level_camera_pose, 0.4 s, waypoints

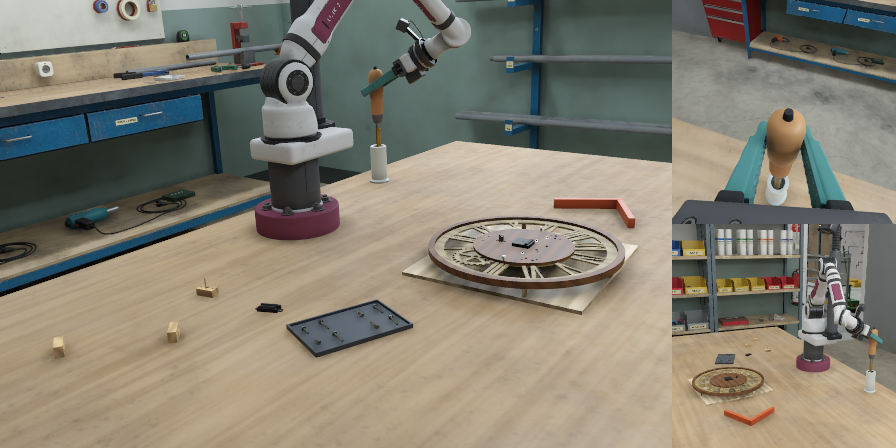R 70 204 1616, -77 50 40, 46 0 89, 34. Camera 428, -2 31 95, 100 6 0
R518551654423550540546500589034

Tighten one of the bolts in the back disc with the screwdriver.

R521543642429550549557500582001
